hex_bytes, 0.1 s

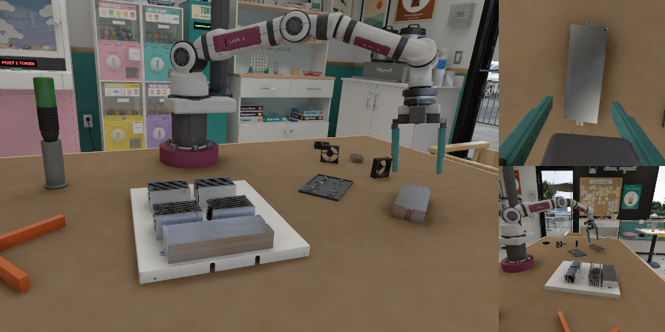R 386 215 732, 7 98 -19, -86 16 49, 77. Camera 298, 2 30 95, 100 -5 0

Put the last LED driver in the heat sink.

82D7FA80180080080008D
